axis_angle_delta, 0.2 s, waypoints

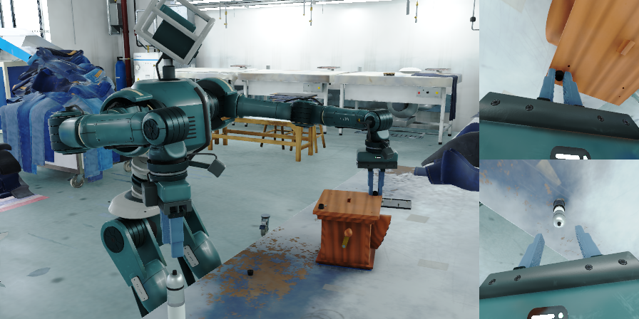R 447 -585 273, 0 0 -100, 76 -65 0, 56. L 623 174 177, 0 0 -100, -94 -34 0, 15. Base. Camera 946 -1248 623, -46 85 -24, 88 47 -2

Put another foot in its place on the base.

right position: 0.0 0.0 0.0
left position: 0.0 0.0 -0.2; rotation: 0.32 0.75 0.58 0.1; gripper: 1.3
base: 0.0 0.0 0.0
